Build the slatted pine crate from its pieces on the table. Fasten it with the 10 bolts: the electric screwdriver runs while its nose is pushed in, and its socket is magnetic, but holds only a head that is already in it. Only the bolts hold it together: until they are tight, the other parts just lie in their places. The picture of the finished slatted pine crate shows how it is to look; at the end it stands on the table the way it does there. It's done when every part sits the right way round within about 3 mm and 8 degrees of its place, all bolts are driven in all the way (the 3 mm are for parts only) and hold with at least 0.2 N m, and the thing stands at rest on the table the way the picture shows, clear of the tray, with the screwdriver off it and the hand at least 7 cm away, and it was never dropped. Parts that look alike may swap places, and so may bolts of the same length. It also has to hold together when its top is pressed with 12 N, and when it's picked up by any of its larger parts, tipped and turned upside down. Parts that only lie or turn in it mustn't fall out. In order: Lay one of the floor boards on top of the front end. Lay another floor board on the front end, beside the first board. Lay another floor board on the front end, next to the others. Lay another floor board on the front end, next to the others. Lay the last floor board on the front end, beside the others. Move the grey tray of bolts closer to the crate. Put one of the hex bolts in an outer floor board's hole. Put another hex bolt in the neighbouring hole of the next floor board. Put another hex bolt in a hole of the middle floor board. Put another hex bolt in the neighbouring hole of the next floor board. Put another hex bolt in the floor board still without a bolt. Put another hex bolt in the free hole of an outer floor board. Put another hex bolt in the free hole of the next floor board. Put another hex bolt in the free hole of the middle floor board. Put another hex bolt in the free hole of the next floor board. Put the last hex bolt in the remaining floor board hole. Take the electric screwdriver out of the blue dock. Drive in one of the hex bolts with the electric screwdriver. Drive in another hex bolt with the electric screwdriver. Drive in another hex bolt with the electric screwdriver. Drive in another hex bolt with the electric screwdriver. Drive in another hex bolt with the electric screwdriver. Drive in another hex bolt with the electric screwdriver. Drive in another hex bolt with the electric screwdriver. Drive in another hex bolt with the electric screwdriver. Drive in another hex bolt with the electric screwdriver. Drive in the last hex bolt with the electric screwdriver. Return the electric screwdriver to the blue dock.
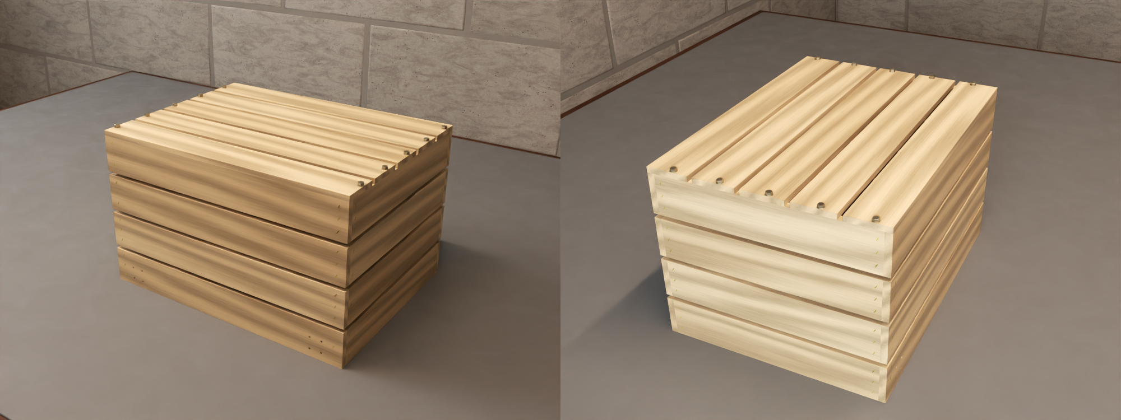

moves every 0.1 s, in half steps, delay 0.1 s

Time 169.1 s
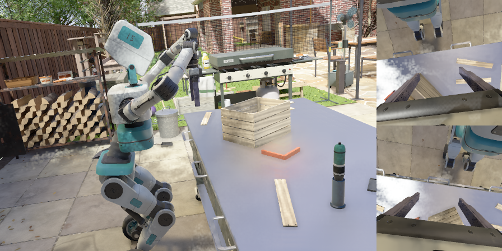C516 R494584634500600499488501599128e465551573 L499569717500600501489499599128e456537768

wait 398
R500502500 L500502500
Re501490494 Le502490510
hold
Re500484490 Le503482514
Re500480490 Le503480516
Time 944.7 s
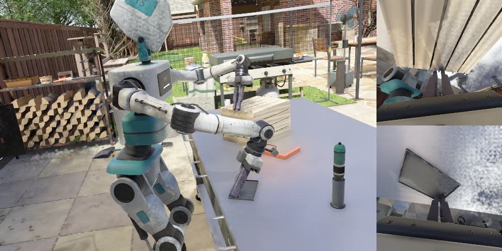C516 R520648515453588495513501401006e484565497 L546601649475585453587499451012e504565721

R508486508
R520484518
R533492528
R533502528
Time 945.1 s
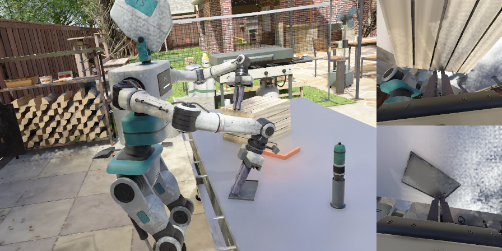C516 R522646517453588495512501401006e486564498 L546601649475585453587499451012e504565721

R523506520
R512510510
R505514503500500498514
R500510500500500498507
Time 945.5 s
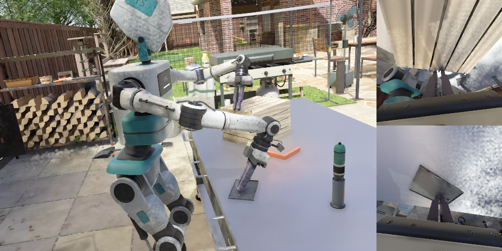C516 R527647521453588495512501401006e490566505 L546601649475585453587499451012e504565721

R500504500
hold
hold
hold
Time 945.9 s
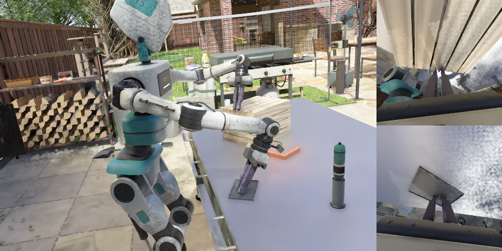C516 R528648522454589495513501401013e490566505 L546601649475585453587498451012e504565721

hold
hold
hold
hold
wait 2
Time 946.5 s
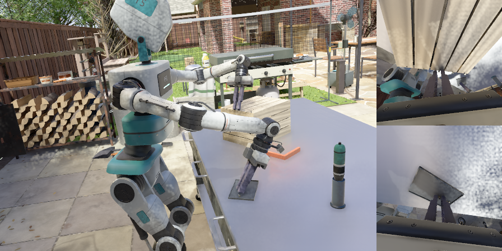C516 R528648522454589495512501401013e490566505 L546601649475585453587498451012e504565721

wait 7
R500496500
R500482500502500498500
R498470500502500489500
R495466497502500473500
R493464497505500458497e425458410
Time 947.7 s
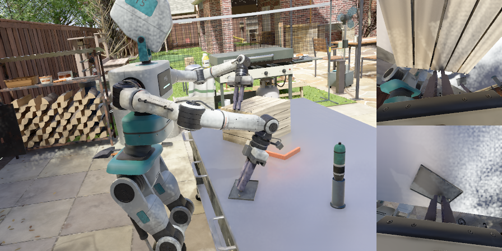C516 R527645522457590495513501401013e488564501 L546601649475585453587499451012e504565721

R491462498508500451506
R490470500508500453500
R492502502507500466500
R497532503504500481500
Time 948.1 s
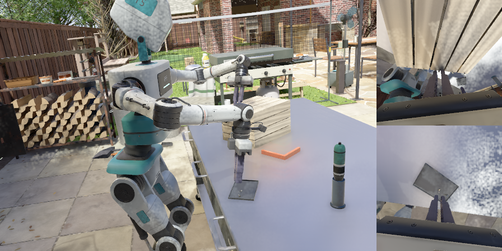C516 R525637521495600499513500401009e466557481 L546601649475585453587498451012e504565721

R498540502503500493500
R498530500
hold
hold
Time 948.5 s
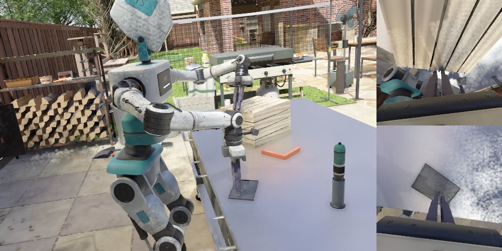C516 R525644521500600501513501401009e465559480 L546601649475585453587499451012e504564721

hold
hold
hold
hold
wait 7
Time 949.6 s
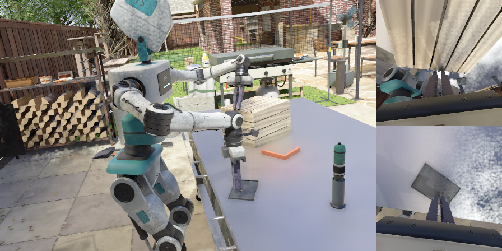C516 R525644521500600501513501401009e465559480 L546601649475585453587499451012e504564721

hold
R500502500
hold
hold
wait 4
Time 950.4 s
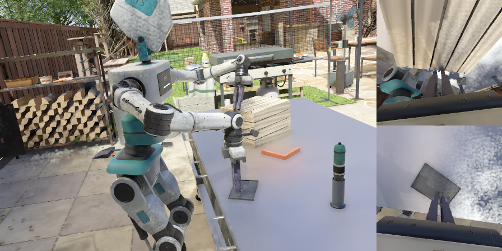C516 R525644521500600501513501401009e465559480 L546601649475585453587499451012e504564721

hold
hold
hold
hold
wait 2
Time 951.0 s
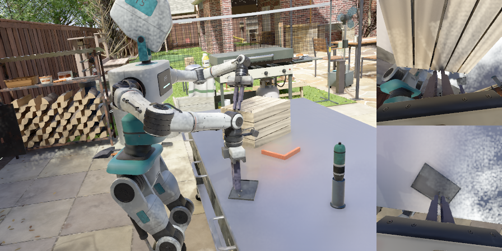C516 R525644521500600501513501401009e465559480 L546601649475585453587499451012e504564721

hold
hold
hold
hold
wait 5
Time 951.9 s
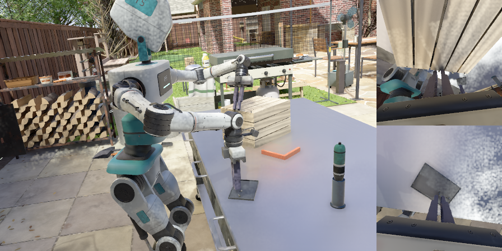C516 R525644521500600501513501401009e465559480 L546601649475585453587499451012e504564721

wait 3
R500500500500498500500
R500508500500494500500
R502516500500490500500
R502518502500490500500
R502518500500492498500
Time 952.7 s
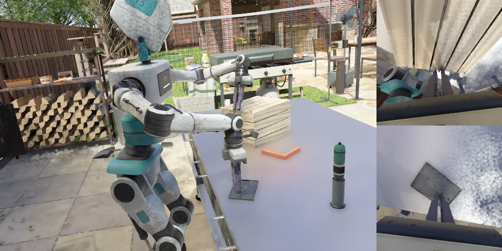C516 R525647521500600501518501402009e465560480 L546601649475585453587499451012e504564721

R500518500
R498514500
R500508500
R500504500
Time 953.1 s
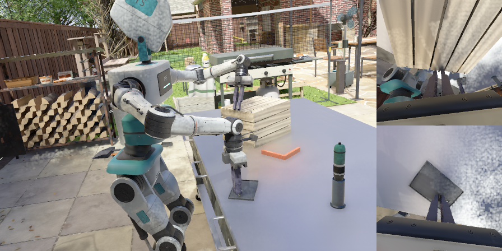C516 R525650521501600501521501402009e465561481 L546601649475585453587499451012e504564721

hold
R500504500500500500491
hold
hold
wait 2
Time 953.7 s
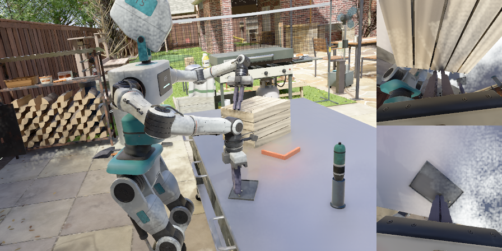C516 R525650521501600501521501402002e465561481 L546601649475585453587498451012e504564721

hold
hold
hold
hold
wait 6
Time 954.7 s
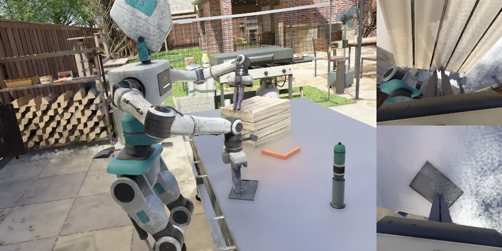C516 R525650521501600501521501402002e465561481 L546601649475585453587498451012e504564721

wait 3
R500496500 L500494498
R500478500 L501478496
R507458513507496496500 L506464482
R517446537518486490500 L515462456500498500500
